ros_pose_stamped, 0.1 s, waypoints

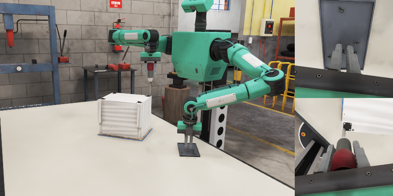R 451 12 331, 0 1 -100, 78 -62 -1, 36. L 483 365 28, -5 -5 -100, -69 73 0, 10. Base. Camera 1371 1210 559, -58 -78 -24, -80 60 2
right_pose: {position: {x: 0.4514, y: 0.0118, z: 0.3312}, orientation: {x: -0.900, y: -0.436, z: -0.003, w: 0.006}}
right_gripper: {position: 0.0360}
left_pose: {position: {x: 0.4828, y: 0.3652, z: 0.0279}, orientation: {x: 0.370, y: -0.928, z: 0.015, w: 0.033}}
left_gripper: {position: 0.0096}
base: {forward: 0.0000, left: 0.0000, turn_left: 0.000}

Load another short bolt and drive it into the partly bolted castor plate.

right_pose: {position: {x: 0.4515, y: 0.0111, z: 0.3284}, orientation: {x: -0.900, y: -0.436, z: 0.002, w: 0.000}}
right_gripper: {position: 0.0267}
left_pose: {position: {x: 0.4823, y: 0.3662, z: 0.0207}, orientation: {x: 0.368, y: -0.929, z: 0.015, w: 0.033}}
left_gripper: {position: 0.0098}
base: {forward: -0.0001, left: -0.0003, turn_left: 0.000}
